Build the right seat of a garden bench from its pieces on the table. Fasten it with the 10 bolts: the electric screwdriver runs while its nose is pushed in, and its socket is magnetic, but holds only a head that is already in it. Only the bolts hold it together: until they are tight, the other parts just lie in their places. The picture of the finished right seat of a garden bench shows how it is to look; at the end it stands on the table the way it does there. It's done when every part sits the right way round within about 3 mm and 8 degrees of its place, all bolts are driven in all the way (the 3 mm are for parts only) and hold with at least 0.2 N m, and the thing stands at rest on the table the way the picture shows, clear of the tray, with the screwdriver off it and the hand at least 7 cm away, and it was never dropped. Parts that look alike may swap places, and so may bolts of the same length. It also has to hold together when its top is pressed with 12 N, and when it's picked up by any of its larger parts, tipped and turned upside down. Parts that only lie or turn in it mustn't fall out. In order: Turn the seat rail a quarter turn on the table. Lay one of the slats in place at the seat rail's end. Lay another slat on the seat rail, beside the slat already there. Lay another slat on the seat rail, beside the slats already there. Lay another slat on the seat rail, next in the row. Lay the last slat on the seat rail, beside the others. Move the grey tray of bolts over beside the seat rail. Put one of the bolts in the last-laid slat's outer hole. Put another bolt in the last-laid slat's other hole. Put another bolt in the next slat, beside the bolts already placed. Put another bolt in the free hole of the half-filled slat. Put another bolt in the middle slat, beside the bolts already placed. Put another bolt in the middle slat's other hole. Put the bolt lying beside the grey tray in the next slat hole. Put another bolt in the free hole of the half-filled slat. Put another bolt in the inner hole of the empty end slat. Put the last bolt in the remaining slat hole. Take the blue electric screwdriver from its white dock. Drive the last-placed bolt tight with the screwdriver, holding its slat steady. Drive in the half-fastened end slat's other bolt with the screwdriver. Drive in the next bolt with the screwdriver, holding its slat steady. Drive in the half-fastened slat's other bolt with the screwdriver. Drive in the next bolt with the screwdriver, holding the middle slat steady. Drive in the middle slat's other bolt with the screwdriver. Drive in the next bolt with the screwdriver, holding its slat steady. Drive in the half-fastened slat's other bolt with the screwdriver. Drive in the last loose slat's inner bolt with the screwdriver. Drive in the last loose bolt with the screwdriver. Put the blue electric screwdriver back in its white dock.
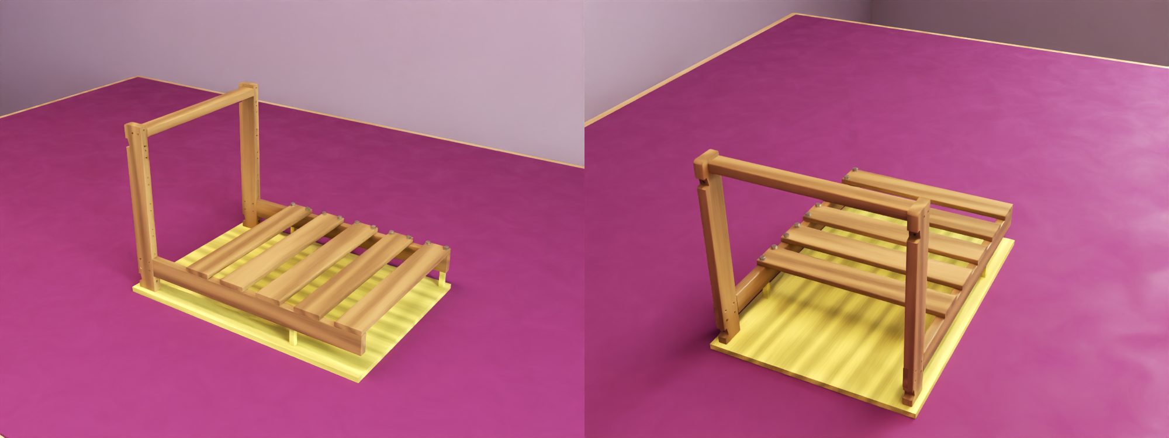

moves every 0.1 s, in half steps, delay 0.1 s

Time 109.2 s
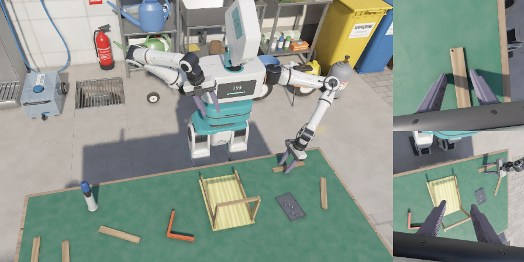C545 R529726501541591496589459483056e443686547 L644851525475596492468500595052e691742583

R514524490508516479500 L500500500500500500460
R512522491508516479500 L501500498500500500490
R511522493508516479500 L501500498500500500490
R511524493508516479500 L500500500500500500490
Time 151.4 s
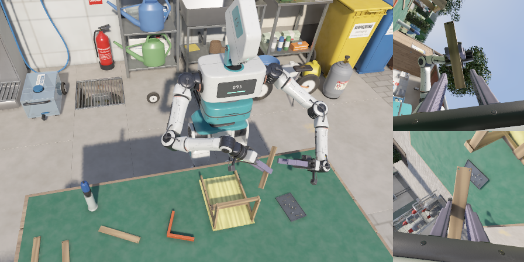C545 R596782468576564498453558567029e484771500 L616779480409463479542434438052e676765558

R430566500518522545500 L512474509497512463500
R424574498519526547500 L509468505495514456500
R424578498516528549500 L509474503496516454500
R423580500512530549500 L508484503496516452500
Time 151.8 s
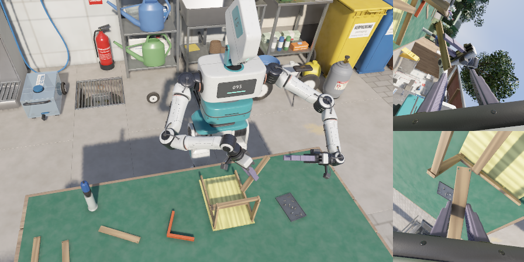C545 R581796468551586498452531582029e482766498 L620774482401489487517424437052e681752558

R424578498509530550500 L507494505496516452500
R427576497508530548500 L509502505496518452500
R429574497505530544500 L511510506496520454500e486442474
R437572498503526539500 L511514506497518456500
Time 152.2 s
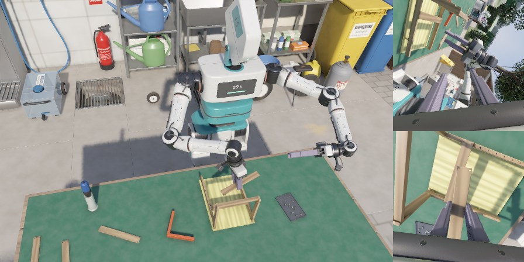C545 R565814467516599498465508593029e486765497 L622773483403526500480423440052e681739555

R453568500502518530500 L511516506497516463500
R470558502499512519500 L509516505498512471500
R487546502498506510500 L506512500499508480500
R497534501 L503506499500504489500
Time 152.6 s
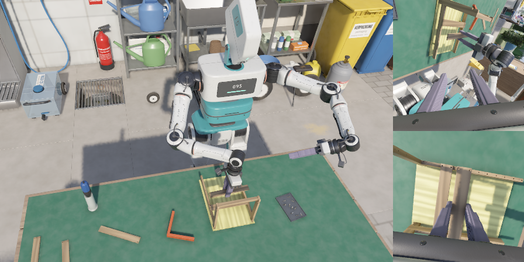C545 R554829467492600498479500598029e489767497 L624776484415552510452431445052e678730551

R500522500
R499512502500500500500
L499500502
hold
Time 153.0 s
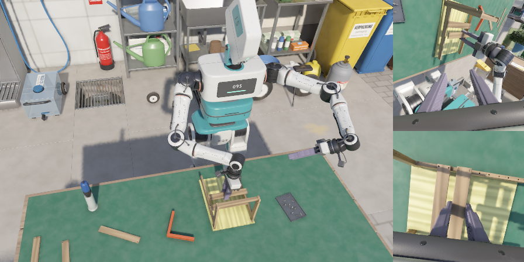C545 R553835467490599498480500598029e490769498 L625777484418556511448434446052e677729550

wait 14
R500500500500500500506
R500502500
R498504499
R497508501500502500500
